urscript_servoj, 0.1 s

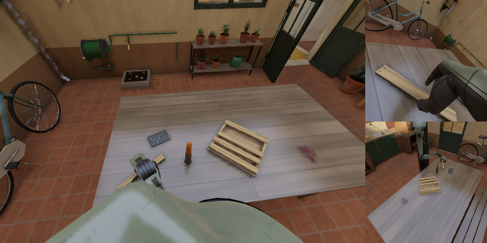R joints -86 -7 120 2 -75 -3, 85 445 49, 1 1 -100, 1 100 1, 29, tips 19 23 149, 19 90 150, 8 52 90, -13 49 79. Torso joints 629. Base. Head 50 50. Camera 80 59 845, 41 49 -77, 76 -64 0
servoj([-1.5059, -0.1162, 2.0962, 0.0398, -1.3161, -0.0561])
rq_move(191)
set_thumb([0.019, 0.023, 0.149])
set_index([0.019, 0.090, 0.150])
set_middle([0.008, 0.052, 0.090])
set_ring([-0.013, 0.049, 0.079])
set_torso([0.629])
set_base([0.000, 0.000, 0.0000])
set_head([0.8706, 0.8722])

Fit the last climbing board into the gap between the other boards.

servoj([-1.5224, -0.1205, 2.0747, 0.0110, -1.2913, -0.0387])
set_index([0.019, 0.089, 0.150])
set_ring([-0.013, 0.048, 0.079])
set_base([0.000, 0.000, -0.0001])
set_head([0.8679, 0.8725])
